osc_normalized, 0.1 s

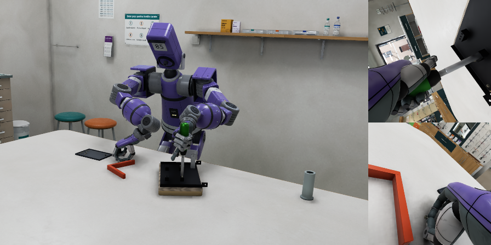R 602 -34 754, 4 -10 -99, 35 -93 10, 0, tips 18 40 104, 19 54 107, 7 44 66, -10 42 59. L 791 350 919, 59 73 -33, -75 65 9, 0, tips 65 -96 79, 21 -31 72, 5 -28 60, -11 -25 55. Base. Camera 2004 726 1324, -92 -31 -23, -33 94 4

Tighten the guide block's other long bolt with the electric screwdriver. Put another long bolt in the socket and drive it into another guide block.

[0.000, 0.000, 0.000, 0.000, 0.000, 0.000, 1.00, 0.000, 0.000, 0.000, 0.000, 0.000, 0.000, 0.000, 0.000, 0.000, 0.000, 0.000, 0.000, 0.000, 0.000, 0.000, 0.000, 0.000, 0.000, 1.00, 0.000, 0.000, 0.000, 0.000, 0.000, 0.000, 0.000, 0.000, 0.000, 0.000, 0.000, 0.000, 0.000, 0.000, 0.000]
